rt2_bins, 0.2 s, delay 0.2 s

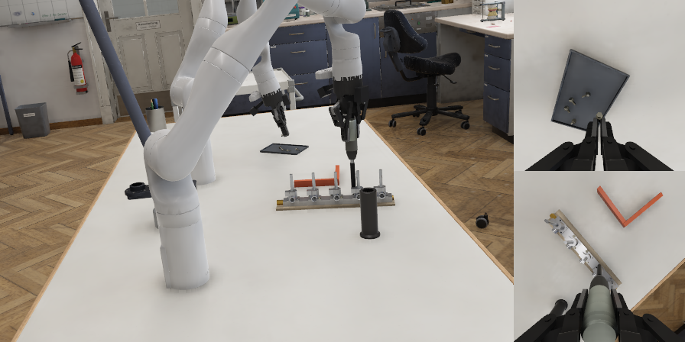R 489 11 200, 0 -1 -100, 77 64 0, 32. L 357 598 69, 25 -5 -97, 17 98 0, 3. Camera 217 -1520 623, 1 95 -31, 99 -4 -10

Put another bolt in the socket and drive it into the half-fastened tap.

0 128 128 127 128 128 128 189 128 128 128 128 128 128 255
